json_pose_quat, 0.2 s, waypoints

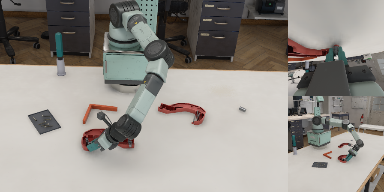R 524 -149 29, -32 -63 -71, 89 -46 -1, 17. Camera 1730 -39 1091, -83 6 -56, 4 100 5
{"arm": {"position": [0.524, -0.149, 0.029], "rotation": [0.198, 0.788, 0.483, -0.327], "gripper": 0.017}}

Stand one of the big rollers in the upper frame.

{"arm": {"gripper": 0.032}}
